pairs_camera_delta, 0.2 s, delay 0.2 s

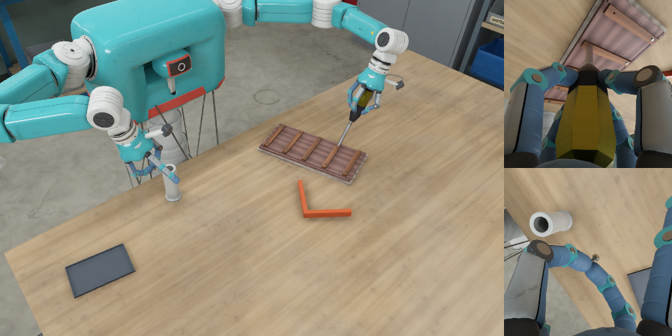R -242 1 1048, 28 58 76, -58 74 -34, 0, tips 0 -5 110, 89 0 115, 0 6 111, -89 0 115. L 323 -183 1311, -33 81 49, 70 55 -45, 26, tips 0 21 120, 21 0 121, 0 -19 120, -19 0 120. Base. Camera 903, 0 -73 -68

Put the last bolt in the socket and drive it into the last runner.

R: position x=+64 y=-46 z=+47 rotation rx=-3.4 ry=-7.2 rz=-24.0 thumb thumb_x=+0 thumb_y=+2 thumb_z=-1 index index_x=+1 index_y=+0 index_z=-1 middle middle_x=+0 middle_y=-2 middle_z=-2 ring ring_x=-1 ring_y=+0 ring_z=-1 | L: position x=+10 y=-13 z=-1 rotation rx=-3.5 ry=-4.2 rz=+4.5 grip=-15 thumb thumb_x=+0 thumb_y=-25 thumb_z=-16 index index_x=-37 index_y=+5 index_z=-28 middle middle_x=-1 middle_y=+33 middle_z=-24 ring ring_x=+36 ring_y=+5 ring_z=-29
